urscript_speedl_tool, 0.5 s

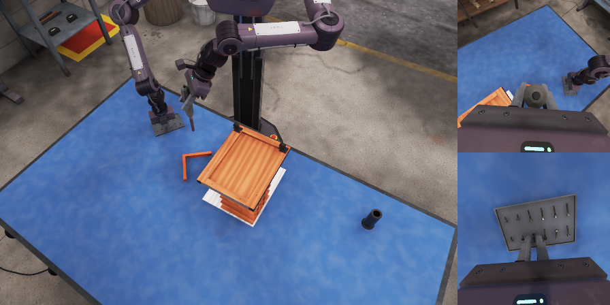R -349 1171 952, 0 100 0, 94 0 33, 10. L -180 771 734, -55 82 -16, -28 0 96, 30. Base. Camera 1186, -3 83 56, 100 4 0

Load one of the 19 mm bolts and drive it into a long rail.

speedl(in_tool([0.001, 0.000, -0.001, 0.00, -0.01, 0.00]), a=5) # right
rq_move(251) # right
speedl(in_tool([0.000, -0.001, 0.000, 0.00, 0.00, 0.00]), a=5) # left
rq_move(255) # left
set_base([0.000, 0.000, 0.000])
